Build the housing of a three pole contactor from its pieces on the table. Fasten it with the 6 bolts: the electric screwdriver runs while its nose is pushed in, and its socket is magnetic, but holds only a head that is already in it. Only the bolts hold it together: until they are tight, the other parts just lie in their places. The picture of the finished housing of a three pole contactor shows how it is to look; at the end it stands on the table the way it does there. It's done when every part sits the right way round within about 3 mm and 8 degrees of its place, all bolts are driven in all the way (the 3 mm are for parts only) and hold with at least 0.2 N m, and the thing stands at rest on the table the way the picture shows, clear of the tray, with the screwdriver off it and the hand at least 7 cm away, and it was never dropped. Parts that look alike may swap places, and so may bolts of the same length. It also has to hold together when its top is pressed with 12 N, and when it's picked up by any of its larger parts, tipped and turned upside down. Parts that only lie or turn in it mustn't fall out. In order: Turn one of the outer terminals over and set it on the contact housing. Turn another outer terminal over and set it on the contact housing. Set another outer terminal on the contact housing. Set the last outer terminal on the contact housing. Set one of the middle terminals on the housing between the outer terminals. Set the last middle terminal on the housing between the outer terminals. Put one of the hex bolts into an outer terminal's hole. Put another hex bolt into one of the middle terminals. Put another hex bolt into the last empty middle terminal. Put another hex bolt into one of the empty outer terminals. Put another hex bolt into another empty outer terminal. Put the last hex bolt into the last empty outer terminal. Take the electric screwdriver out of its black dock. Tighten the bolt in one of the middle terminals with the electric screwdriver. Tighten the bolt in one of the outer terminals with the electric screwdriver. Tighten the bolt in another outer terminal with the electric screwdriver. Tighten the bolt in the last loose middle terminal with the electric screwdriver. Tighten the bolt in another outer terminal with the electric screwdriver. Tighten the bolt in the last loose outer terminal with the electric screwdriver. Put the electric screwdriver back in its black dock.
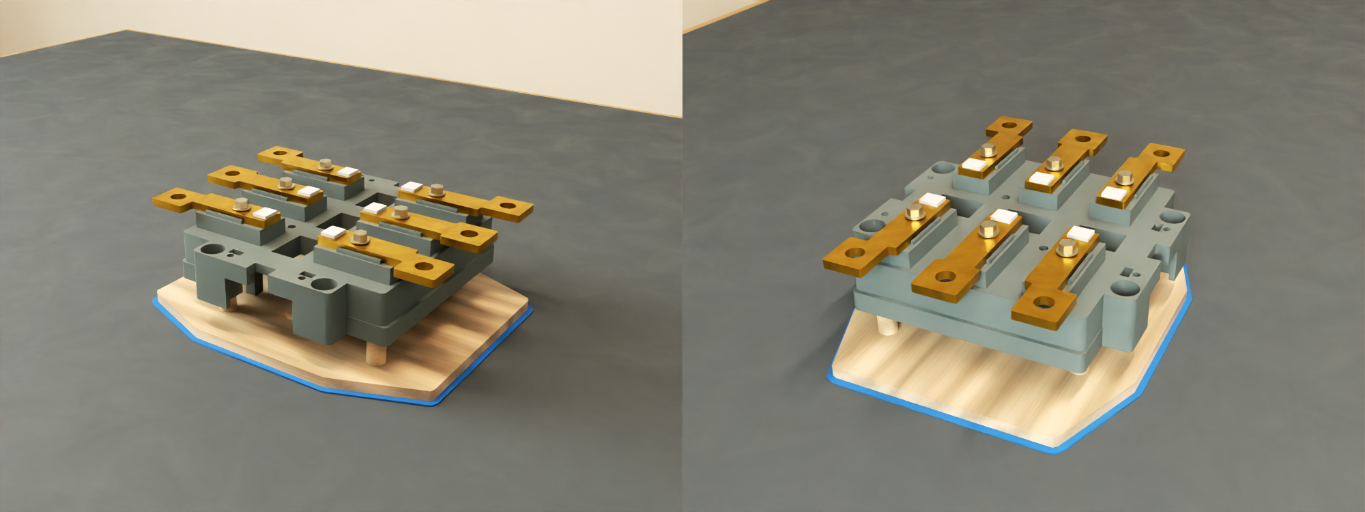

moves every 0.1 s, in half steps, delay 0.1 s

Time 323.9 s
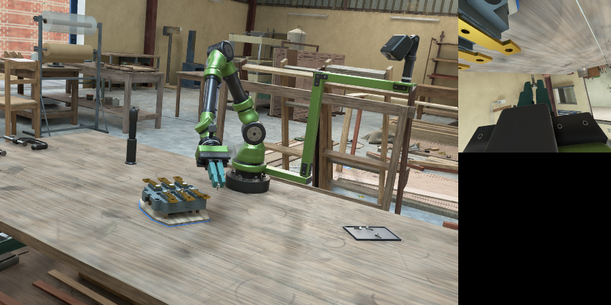C514 R502601568526554420595501531011e494511664

R413494557476500493500e485508515
R418492561476500493500e481510513
R426492566478500495500e477514511
R428494570478500495500e473518510
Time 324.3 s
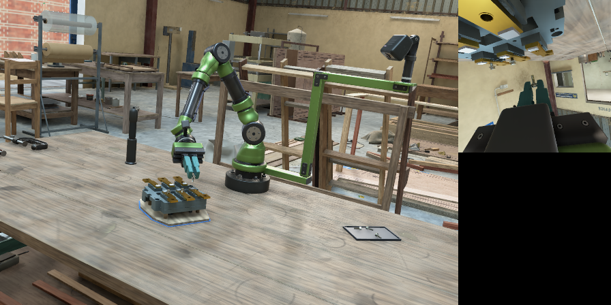C514 R483599581528538412595501531011e491513668

R430496572478500493500e465524510
R438506565480500493500e456532505
R449522553482500495500e450538499
R468530530e459536488
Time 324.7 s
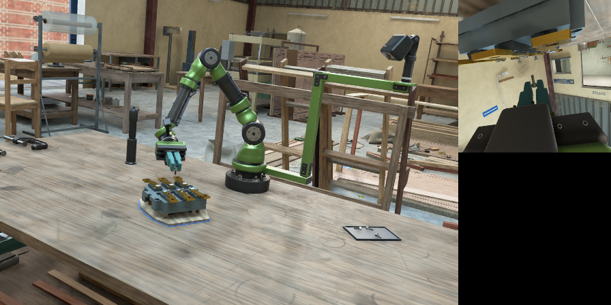C514 R469600596530522407595501531011e484517670

R487530509496500500500e473524478
R496518500
hold
R500502498
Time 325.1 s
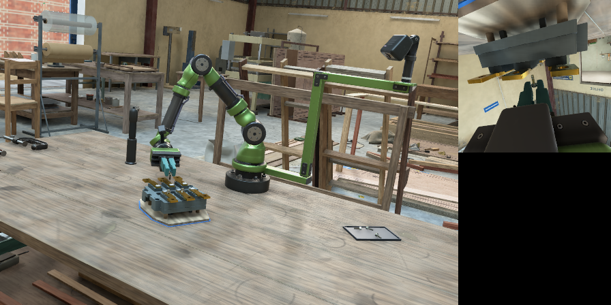C514 R466605599530519406595501531011e478523667

hold
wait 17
R500502500
R500506500
R498508498
